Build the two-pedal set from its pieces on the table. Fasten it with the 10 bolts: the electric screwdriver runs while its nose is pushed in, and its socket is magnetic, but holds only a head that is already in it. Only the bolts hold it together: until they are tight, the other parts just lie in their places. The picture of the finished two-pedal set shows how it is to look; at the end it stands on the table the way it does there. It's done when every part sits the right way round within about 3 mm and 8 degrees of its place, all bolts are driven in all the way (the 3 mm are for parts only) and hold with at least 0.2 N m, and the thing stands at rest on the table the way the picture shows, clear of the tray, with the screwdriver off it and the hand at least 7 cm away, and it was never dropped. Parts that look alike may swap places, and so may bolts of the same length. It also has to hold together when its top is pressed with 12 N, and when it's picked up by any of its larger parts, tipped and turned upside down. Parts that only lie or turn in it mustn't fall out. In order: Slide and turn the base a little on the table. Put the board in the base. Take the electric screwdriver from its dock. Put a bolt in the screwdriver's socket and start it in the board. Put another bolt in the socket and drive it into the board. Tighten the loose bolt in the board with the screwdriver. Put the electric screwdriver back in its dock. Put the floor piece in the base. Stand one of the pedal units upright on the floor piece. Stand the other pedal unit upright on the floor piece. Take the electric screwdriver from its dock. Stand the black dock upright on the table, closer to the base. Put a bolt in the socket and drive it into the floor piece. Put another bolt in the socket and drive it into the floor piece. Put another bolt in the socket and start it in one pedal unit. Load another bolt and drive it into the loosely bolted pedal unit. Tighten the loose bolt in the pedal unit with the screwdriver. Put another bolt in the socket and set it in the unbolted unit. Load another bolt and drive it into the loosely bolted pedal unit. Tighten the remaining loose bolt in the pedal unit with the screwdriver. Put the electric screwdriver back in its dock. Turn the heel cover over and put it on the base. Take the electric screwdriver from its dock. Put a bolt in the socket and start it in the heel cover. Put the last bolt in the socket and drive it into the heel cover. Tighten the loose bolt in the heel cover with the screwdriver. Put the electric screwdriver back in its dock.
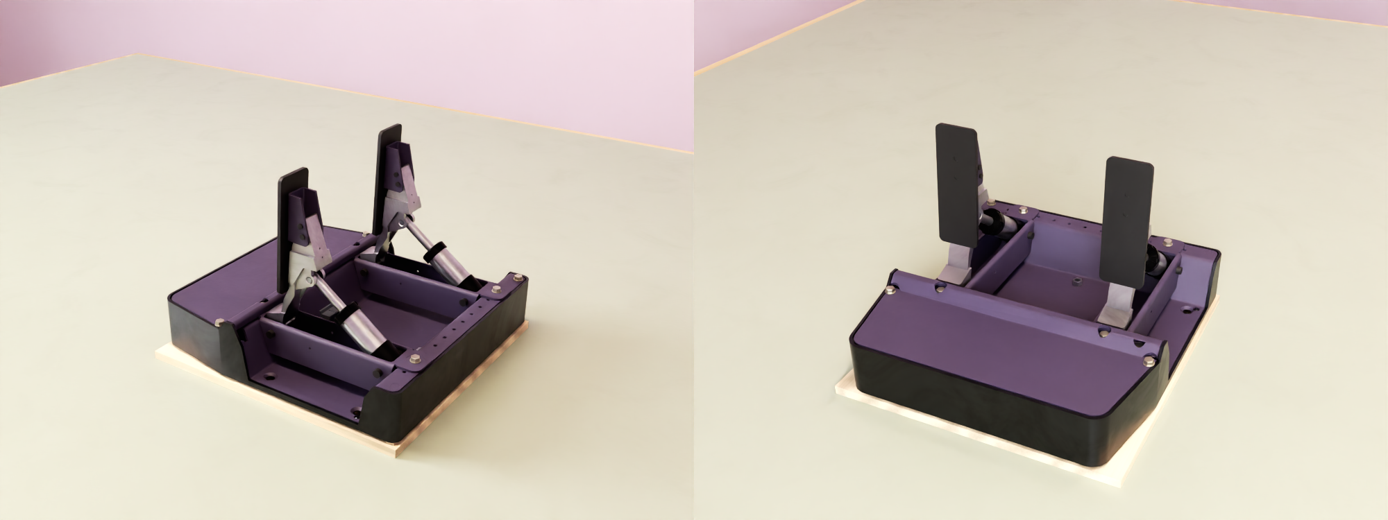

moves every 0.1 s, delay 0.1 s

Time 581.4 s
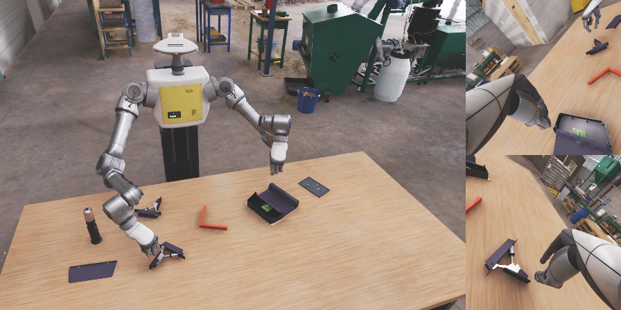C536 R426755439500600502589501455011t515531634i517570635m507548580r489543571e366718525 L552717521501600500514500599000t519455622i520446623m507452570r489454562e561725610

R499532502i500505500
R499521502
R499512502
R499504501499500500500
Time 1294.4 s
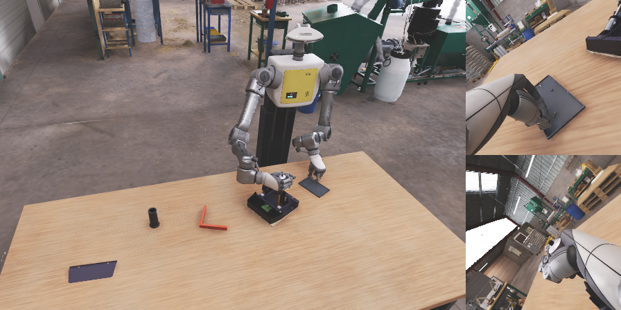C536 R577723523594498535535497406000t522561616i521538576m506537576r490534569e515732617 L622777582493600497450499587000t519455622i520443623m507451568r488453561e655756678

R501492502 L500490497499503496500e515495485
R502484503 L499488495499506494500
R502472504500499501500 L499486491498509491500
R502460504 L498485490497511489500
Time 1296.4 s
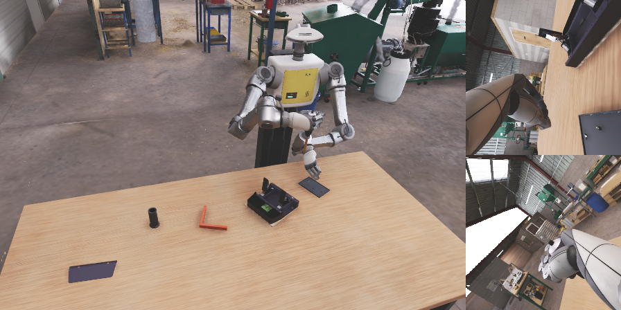C536 R602646535583499555555497417000t522561616i521539576m506537576r490534569e517702594 L620752556560565455540524588000t519455622i520443623m507451568r488453561e675734645

R548497526499487501500 L500489489497510486500
R548498525500487501500 L500489489497510485500
R547505524500489501500i501508484 L500489489497510485500
R543512522499490501500 L499490489497510485500
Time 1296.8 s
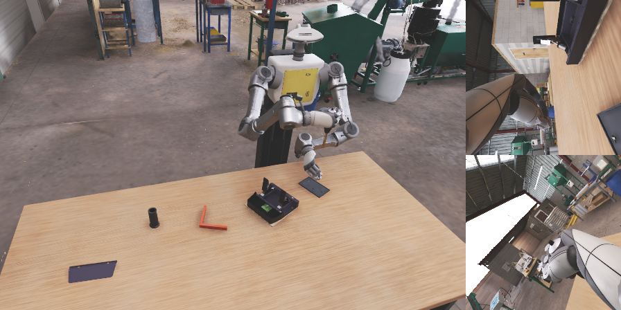C536 R619646543573499568568497427000t522561616i521539576m506537576r490534569e528701591 L620748551565551444555519581000t519455622i520443623m507451568r488453561e678730641

R534523518499492500500 L500489488497510484500
R524534513499494500500 L500489488496510485500
R516545509500496501500 L500490489497509486500e508482488
R512550507 L500491491497507488500
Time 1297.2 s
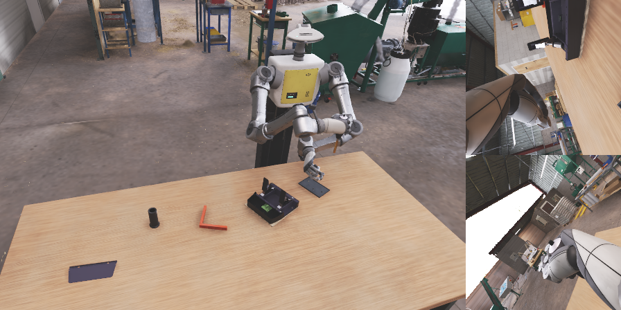C536 R632658550565499576576496435000t522561616i521538576m506537576r490534569e538705591 L619743545566532432569509572000t519455622i520443623m507451568r488453561e680724637

R510548506499498501500 L501493494498505492500
R509541506 L500496498499504495500e501500501
R507528506
R504518504499499501500
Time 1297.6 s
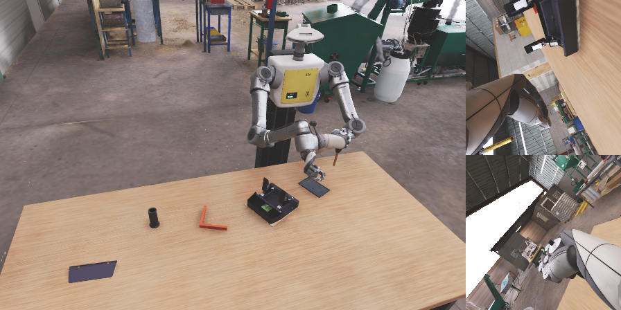C536 R636677551563499577577497437000t522561616i521538576m506537576r490534569e541715596 L619741542565523427574503567000t519455622i520443623m507451568r488453561e682720634

R501508503
hold
Rm499509488 L501499501
R501498502
hold
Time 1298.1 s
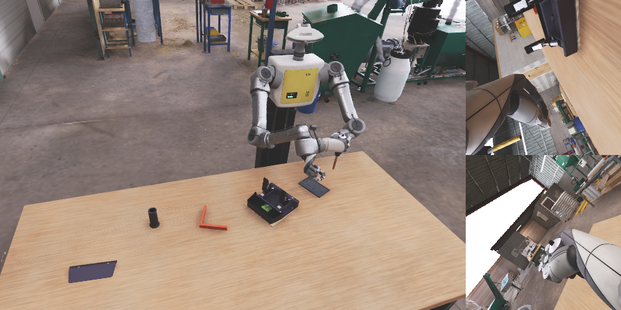C536 R637681552563499578578497437000t522561616i521538576m505537576r490534569e542717598 L619741542564523427575503567000t519455622i520443623m507451568r488453561e682720635

hold
Ri501508485m500509488
hold
hold
hold
hold
hold
Rm501509488
hold
hold
hold
hold
hold
hold
hold
hold
Rm500509488
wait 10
Rm499509488
hold
hold
hold
hold
Rm500509488
hold
hold
hold
R499500502499502500500 L500499501500499499500
R497503503499503500500 L500499501500497500500
R494509504499506500500m501509488 L499498501500494500500
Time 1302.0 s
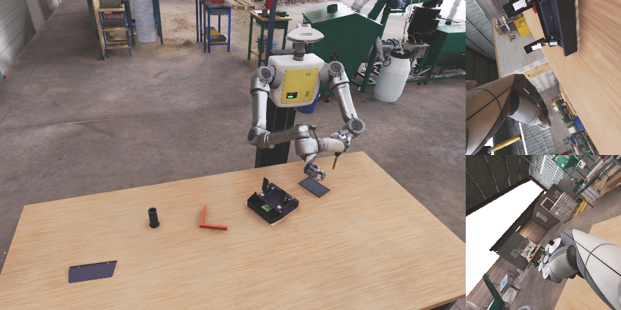C536 R636681552564499577577497436000t522562616i521539576m506537576r490534569e541717598 L619741542565523428574502567000t519455622i520443623m507451568r488453561e682720635

R491515504500509501500 L499498502500491500500
R489519505500510501500 L499498501500490500500
R489520505499510500500 L499498501500490500500
R492518504499508500500 L499499501500492500500
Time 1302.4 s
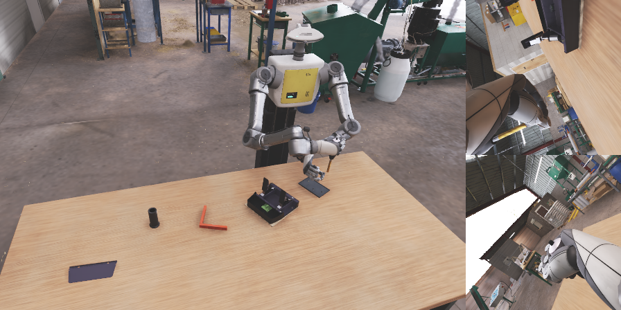C536 R632689553574499567567497426000t522562616i521539576m506537576r490534569e534727606 L619741542575523438564502577000t519455622i520443623m507451568r488453561e674722634

R495515503500505500500 L500499501499494500500
R499509503
R501505502
R501501502499500501500m500509488
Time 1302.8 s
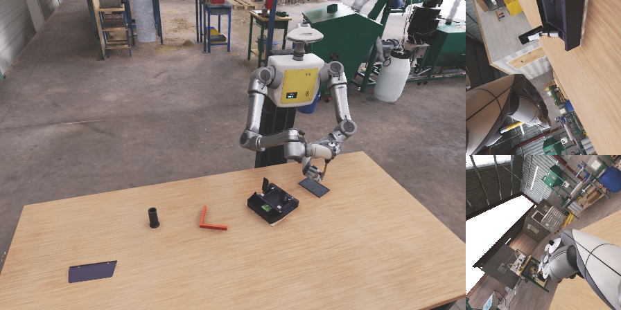C536 R631694553577498564564497423000t522562616i521539576m506537576r490534569e532731610 L619741542578523442559503580000t519455622i520443623m507451568r488453561e670722634

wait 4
Ri500508485
hold
hold
Lt502496499
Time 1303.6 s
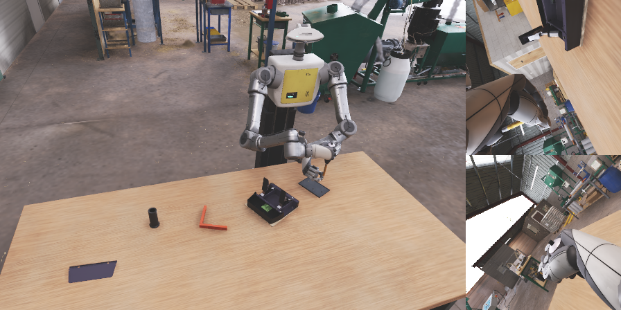C536 R631695553577499564564497423000t522562616i521539576m506537576r490534569e532731610 L619741542578523442559503580000t519455622i520443623m507451568r488453561e670722634

Lt502496499
Lt502496499
Lt502496498
Rm499509488 Lt502496498
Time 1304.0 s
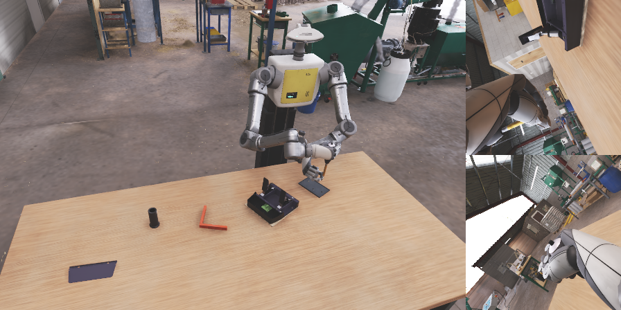C536 R631695553577499564564497423000t522562616i521539576m506537576r490534569e532731610 L619741542578523442559503580000t519455622i520443623m507451568r488453561e670722634

Lt502496498
Lt502496498
Lt502496498
Ri501508484 Lt502496498
Rm500509488 Lt502496498
Lt502496498
Lt502496498
Lt502496499
Rm501509488 Lt502496499
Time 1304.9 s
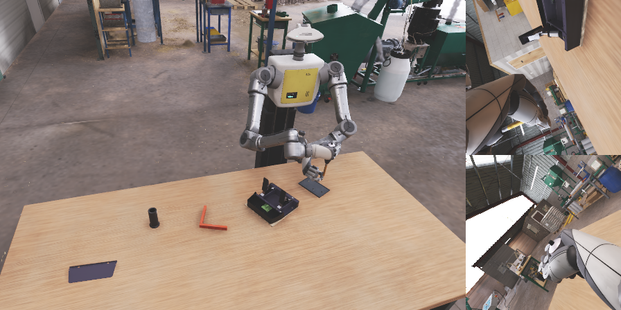C536 R631695553577499564564497423000t522561616i521539576m506537575r490534569e532731610 L619741542578523442559503580000t519455622i520443623m507451568r488453561e670722634

Lt502496498
Lt502496498
Lt502496498
L501498501t502496498
L501495501t502496498
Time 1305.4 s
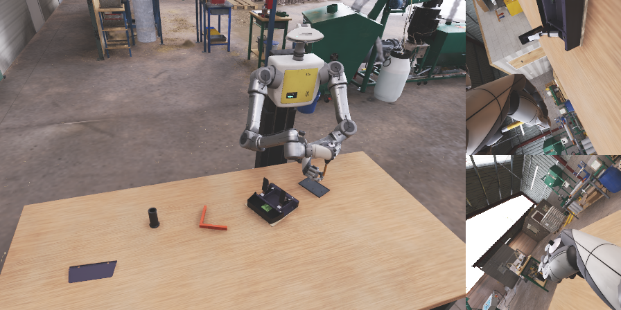C536 R631695553577499564564497423000t522562616i521539576m506537575r490534569e532731610 L619741542578523442559503580000t519455622i520443623m507451568r488453561e670722634

L501493501t502496498
Rm500509488 L501492502t502496499
L501493502t502496499
Lt502496498
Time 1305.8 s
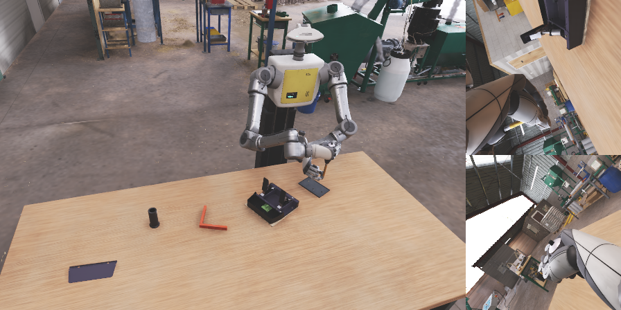C536 R631695553577499564564497423000t522561616i521539576m506537575r490534569e532731610 L619738542578523442560503580000t519455622i520443623m507451568r488453561e671722633

Lt502496498
Lt502496498
Lt502496498
Lt502496498
Lt502496498
Lt502496498
Lt502496499
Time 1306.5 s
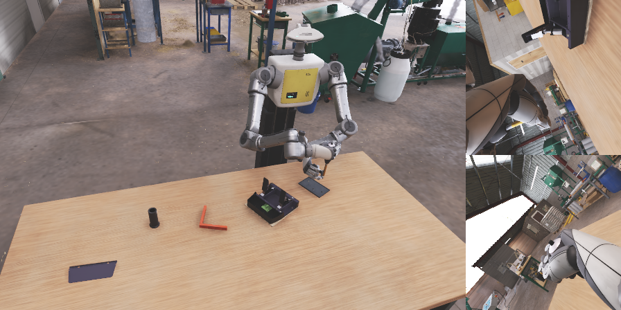C536 R631695553577499564564497423000t522561616i521539576m506537575r490534569e532731610 L619738542578523442559503580000t519455622i520443623m507451568r488453561e671721633

L500499501t502496499
Ri501508485 Lt502496498
L500499501t502496498
Lt502496498
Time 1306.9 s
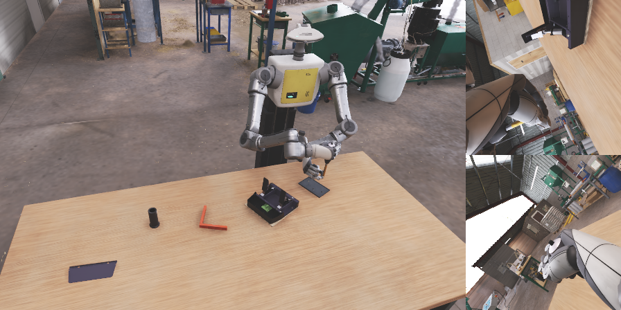C536 R631695553577499564564497423000t522562616i521539576m506537575r490534569e532731610 L619738542578523442559503580000t519455622i520443623m507451568r488453561e671721633

Lt502496498
Rm499509488 Lt502496498
Lt502496498
L501499501t502496498
Lt502496499
Rm500509488 Lt502496499
Lt502496498
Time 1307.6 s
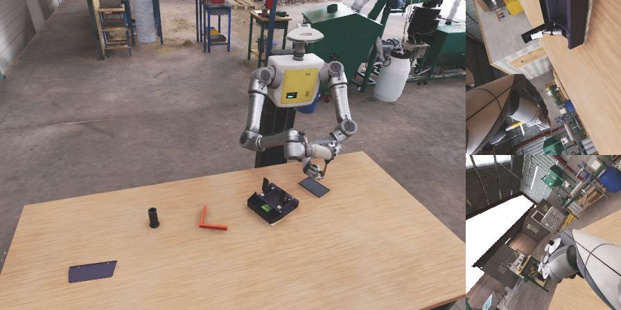C536 R631695553577499564564497423000t522562616i521539576m505537576r490534569e532731610 L619738542578523442559503580000t519455622i520443623m507451568r488453561e671721633

L501498502t502496498
L501497502t502496498
L500497501t502496498
L500497500500496500500t502496498
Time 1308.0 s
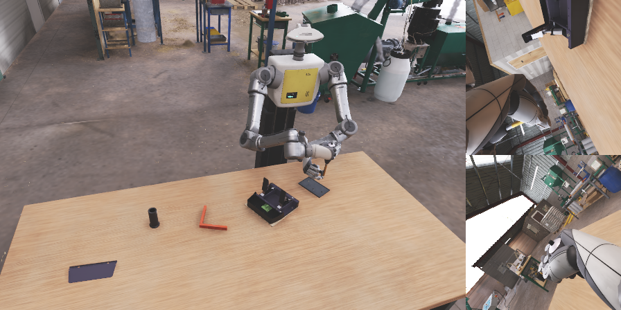C536 R631695553577499564564497423000t522562616i521539576m506537576r490534569e532731610 L619738542578523442559503580000t519455622i520443623m507451568r488453561e671721633

L500497500500490500500t502496498
Rm501509488 Lt502496499
L500498502500504500500t502496499
L502498503500513500500t502496499
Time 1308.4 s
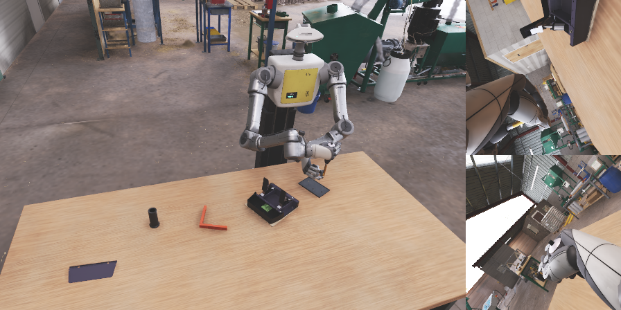C536 R631695553577499564564497423000t522562616i521539576m506537576r490534569e532731610 L618737542581523446555502584000t519455622i520443623m507451568r488453561e667721633

L504499504500516500500t502496498e535496503
Lt502496498
L500499501500497500500t502496498
L498498499500491500500t502496498
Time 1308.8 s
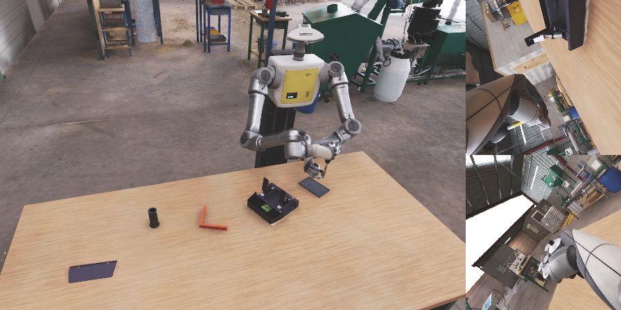C536 R631695553577499564564497423000t522562616i521539576m506537576r490534569e532731610 L619737542573523436565503576000t519455622i520443623m507451568r488453561e676721633

Rm500509488 L498498500500494500500t502496498
Lt502496499
Lt502496499
Lt502496499
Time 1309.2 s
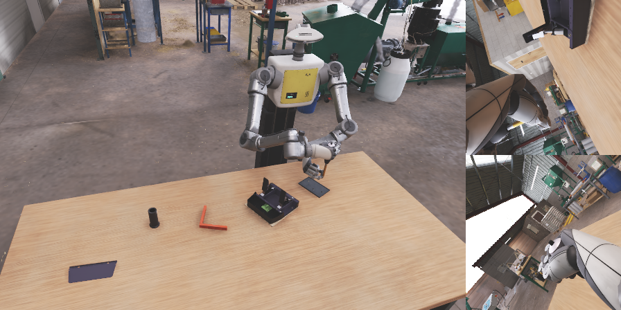C536 R631695553577499564564497423000t522562616i521539576m506537576r490534569e532731610 L619737542578523442560502580000t519455622i520443623m507451568r488453561e671721633

Lt502496498
Lt502496498
L500499502t502496498
L501501502t502496499
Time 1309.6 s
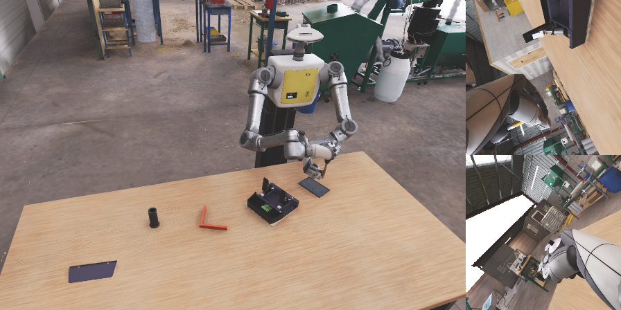C536 R631695553577499564564497423000t522562616i521539576m506537576r490534569e532731610 L619737542578523442560502580000t519455622i520443623m507451568r488453561e671721633

L502502502t502497499i500503499m500501501
L501503501t502497499r500501501
L501504501t502497499
L501504501t502496499
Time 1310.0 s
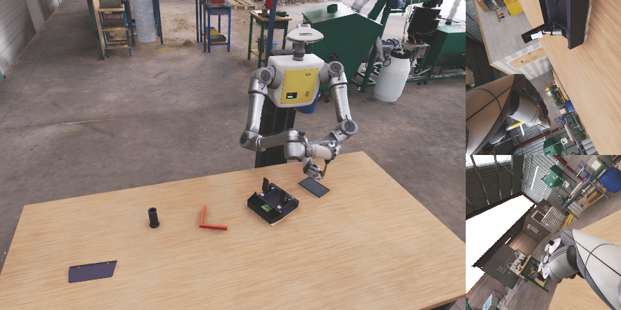C536 R631695553577499564564497423000t522562616i521539576m506537576r490534569e532731610 L619739542578523442560502580000t519454622i520444623m507452569r489454562e671722633

L501504502t500497499
Lt500497499i500503499m500500501
Rm499509488 L501497501
Lt500497499
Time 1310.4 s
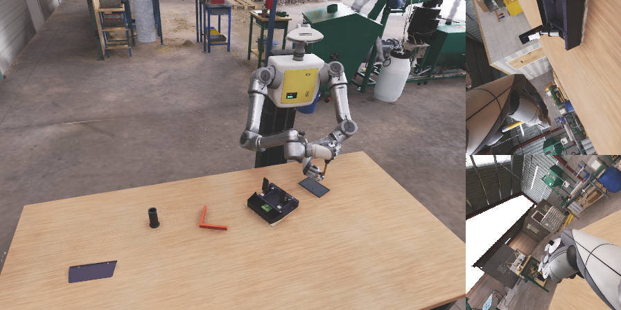C536 R631695553577499564564497423000t522562616i521539576m506537576r490534569e532731610 L619740542578523441560502580000t519454622i520444623m507452570r489454562e671722633

Lt500496499
Lt500496498i500504498
Rm500509488 Li501504498
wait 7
Rm501509488r500511489
hold
hold
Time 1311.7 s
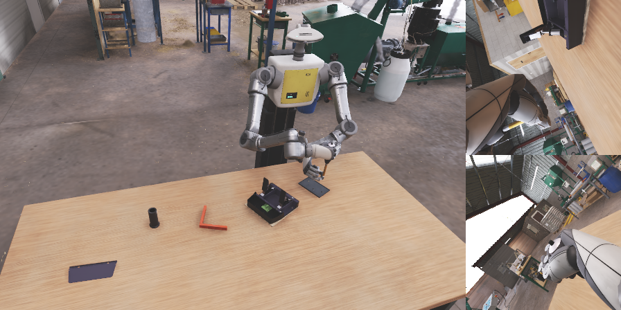C536 R631695553577499564564497423000t522562616i521539576m506537575r491534569e532731610 L619739542578523442560502580000t519454622i520444623m507452570r489454562e671722633

hold
L500499502
L498499503
R501497502m500509488 L496498505
R500495502r499511490 L494497506
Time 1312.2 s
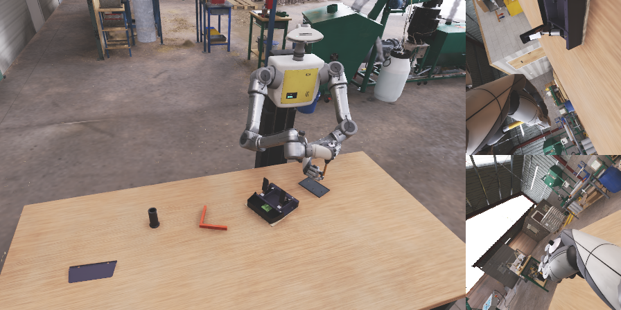C536 R631695553577499564564497423000t522562616i521539576m506537575r491534569e532731610 L619739542578523441560502580000t519454622i520444623m507452570r489454562e670722633

R495493501499501501500 L493497508501500501500
R489491500499503501500 L492498509502501501500
R477492498499506501500 L494500511505503503500t500498499i500502499m500500502r501501502
R466495495499508500500 L497503513508505505500t499504500i499497500m499499504r501501505
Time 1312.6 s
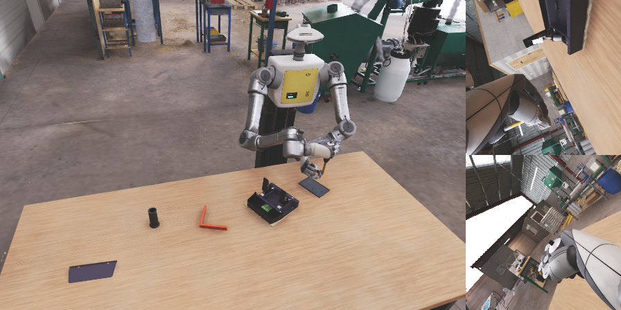C536 R628692553579499561561497421000t522562616i521539576m506537576r490534569e527731611 L615739545577525441561501580000t519454622i520444623m507452570r489454562e670723634

R456498493499510500500 L500505515511507507500t499509500i499492500m499500504r501502507
R450500492499511501500 L501506516513508509500t499510501i499491501m500503506r500501507
R447501492499512501500 L503508516514509509500t499507500m500502505e522502507
R446502493499512500500m499509488 L503508516514509509500m500500505
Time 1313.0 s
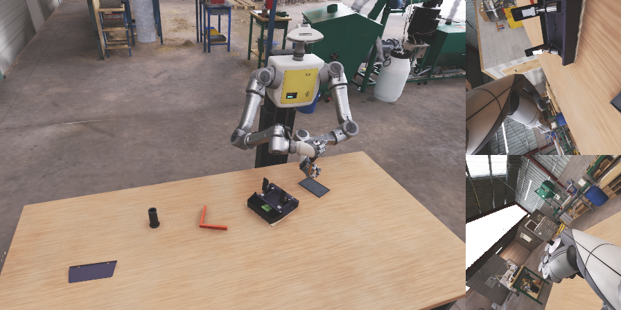C536 R611692550586500550550497414000t522562616i521539576m506537575r490534569e517733617 L615742550569540439568496573000t518461622i519437623m507453575r490456569e675725636

R447502493499513500500 L503509516514509509500t500501500m500499502
R447502493499513500500 L503509516515509509500m500499502
R447502492500512500500r499511490 L503509516515509509500
R446502492500512500500m500509488 L502508515515509509500
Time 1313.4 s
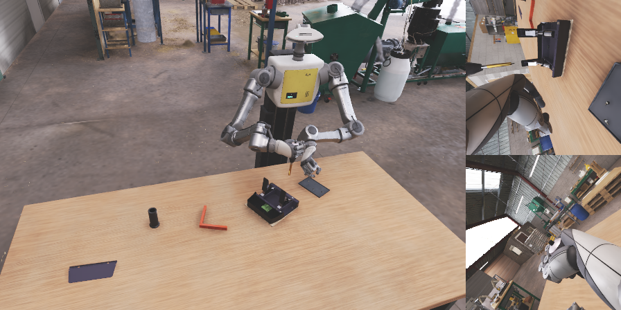C536 R589693546594500533533496406000t522562616i521539576m506537575r490534569e503735628 L615747556554560442578490562005t517465622i519434624m507453580r489456571e684726639

R449504492500512500500 L502509515515509508500
R454508493500511500500 L503509515515509508500e519491502
R464516495500508500500 L504509515515510508500
R476524496500506500500 L504509515515510508500
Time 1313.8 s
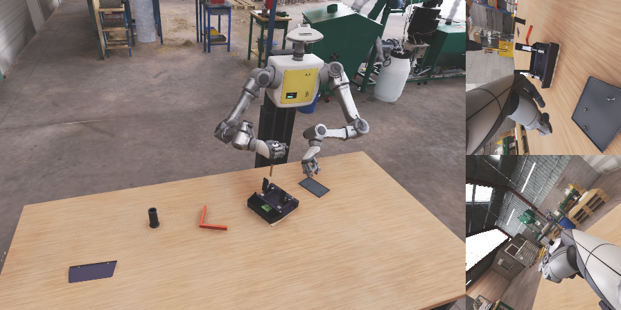C536 R567696543599500516516496401000t522562616i521539576m506537575r490534569e494736638 L616752563540577450587487548005t517465622i519434624m507453580r489456571e692724641

R488532498 L503510514516510508500
R496537500 L503509513516509508500
R500537500 L503509513515510508500
R501532500 L504509513515510507500
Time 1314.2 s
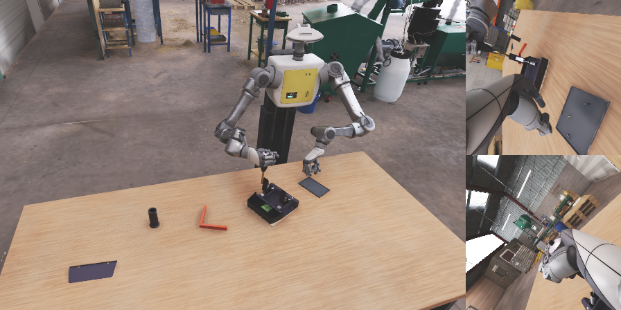C536 R560709541599499511511496401000t522562616i521539576m506537575r490534569e495740644 L616757569525590464594487532005t517465622i519434624m507453580r489456571e699720642

R501523501500500501500 L503510514516510507500
R501514502m501509488 L503510514516510507500
R501506501 L502510513515511507500
Rr498511490 L502511512515511506500
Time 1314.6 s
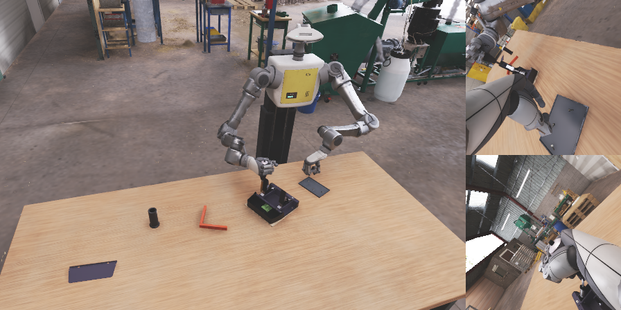C536 R560720541599499511511497401000t522562616i521539576m506537575r490534569e499744647 L617762575512598483598490514005t517464622i519434624m507453580r489456571e703716641

L502511511514510506500
R500498502m500509488 L502509511513509505500
L501506509510507504500
R500498502500500501500 L500503506507504503500
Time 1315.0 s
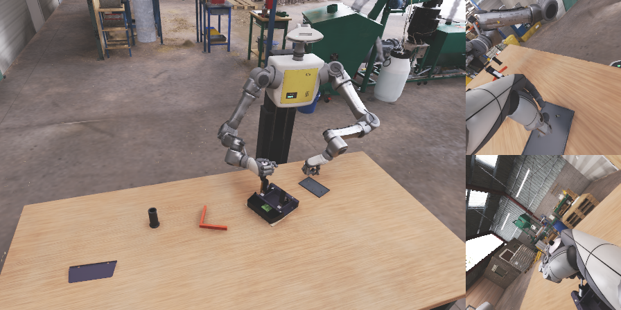C536 R560721541599499511511497401000t522562616i521539576m506537575r490534569e499744647 L617767580503600501600497498005t517465622i519434624m507453580r489456571e702714639

Rr499511490 L501502504504502501500
hold
hold
hold
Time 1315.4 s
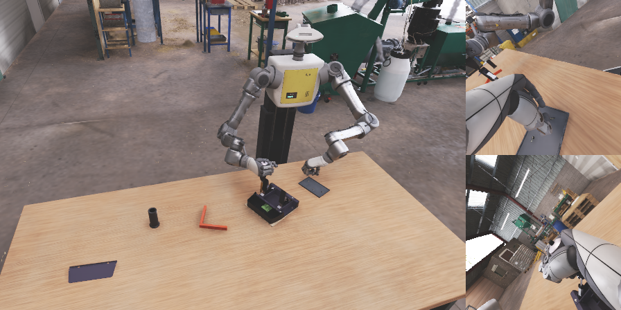C536 R560721541599499511511497401000t522562616i521539576m506537575r490534569e499744647 L617768582501600508600499494005t517465622i519434624m507453580r489456571e701714638

hold
Ri500508484r500511490
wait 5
Ri501508484
hold
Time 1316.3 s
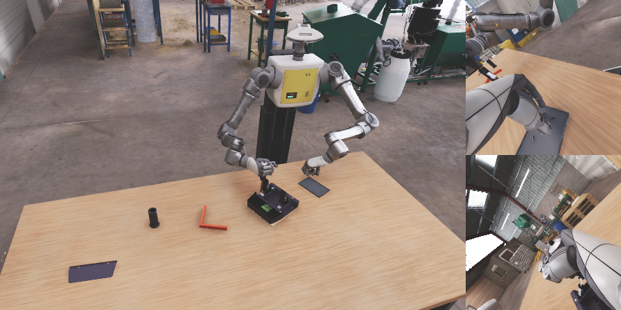C536 R560721541599499511511497401000t522562616i521539576m506537575r490534569e499743647 L617768582501600508600499494005t517465622i519434624m507453580r489456571e701714638

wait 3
Rr499511489
hold
Rm499509488
hold
hold
Rm500509488
hold
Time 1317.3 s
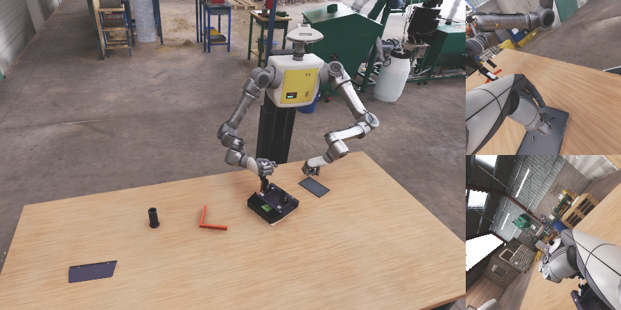C536 R560721541599499511511497401000t522562616i521539576m506537575r490534569e499744647 L617768582501600508600499494005t517465622i519434624m507453580r489456571e701714638

hold
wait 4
R501502501
R501507501i501508485
R501509501r498511490
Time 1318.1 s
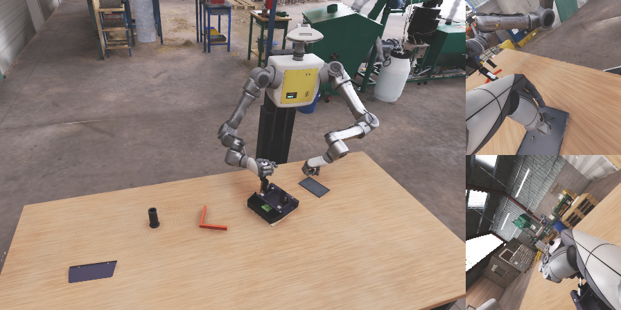C536 R560722541599499511511497401000t522562616i521539576m506537575r490534569e499744647 L617768582501600508600499494005t517465622i519434624m507453580r489456571e701714638

R501508501m501509488
R500506501
R500503502r499511490
R500501502
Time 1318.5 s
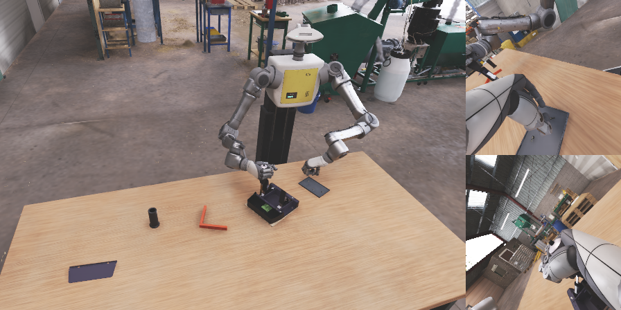C536 R560726541599499511511497401000t522562616i521539576m506537575r490534569e500745647 L617768582501600508600499494005t517465622i519434624m507453580r489456571e701714638

hold
R501498501m500509488
hold
hold
hold
hold
Rr500511490
hold
hold
hold
Rr499511490
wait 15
Rm499509488
hold
R500498502r498511490
Rm500509488
hold
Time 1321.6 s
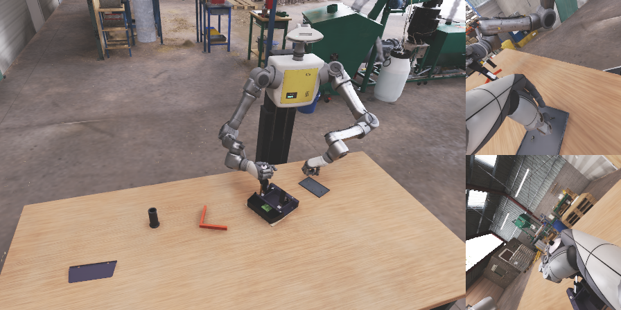C536 R560726541599499511511497401000t522562616i521539576m506537575r490534569e500745648 L617768582501600508600499494005t517465622i519434624m507453580r489456571e701714638

hold
Rr499511490
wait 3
R501499501
R501500501r500511490
R501501501m501509488
hold
R501500502
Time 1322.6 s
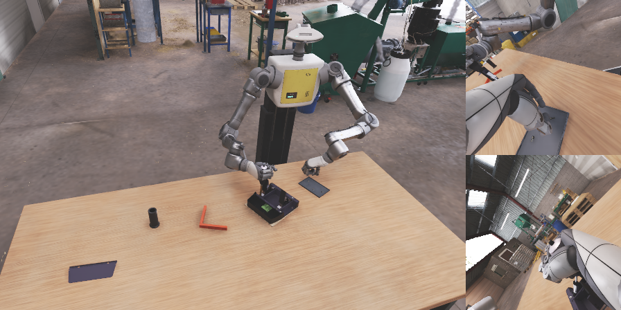C536 R560727541599499511511497401000t522562616i521539576m506537575r490534569e500745647 L617768582501600508600499494005t517465622i519434624m507453580r489456571e701714638

L500499501
hold
R500500501m500509488
hold
hold
hold
hold
Rr499511489
hold
hold
hold
Rm499509488
Rr498511489
hold
hold
Rm500509488
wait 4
Rr499511490
Ri500508484
hold
hold
hold
Rr500511489
R500498501
R499497501
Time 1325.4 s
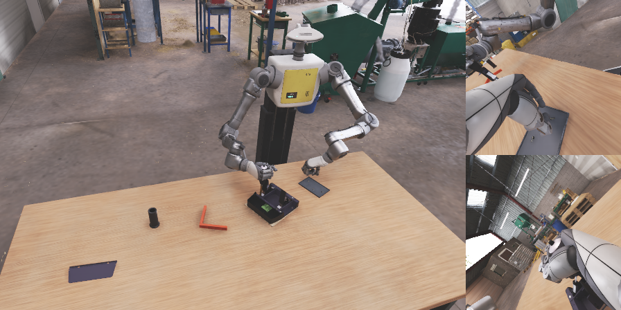C536 R560727541599500511511497401000t522562616i521539576m506537575r490534569e500745647 L617768582501600508600499494005t517465622i519434624m507453580r489456571e700714638

R499496501
R500495502m501509488
hold
hold
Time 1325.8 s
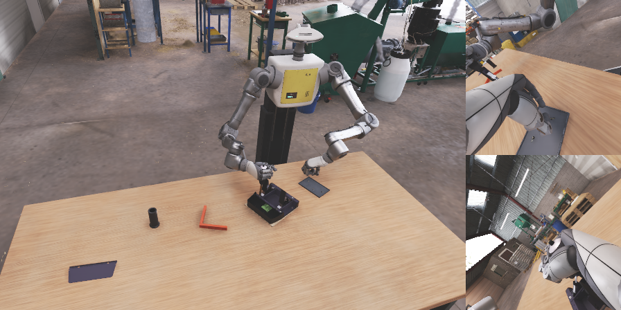C536 R559726541599499511511497401000t522562616i521539576m506537575r490534569e500745647 L617768582501600508600499494005t517465622i519434624m507453580r489456571e701714638

R501499501r499511490
R501500501i501508485m500509488
R501500502
R501501502
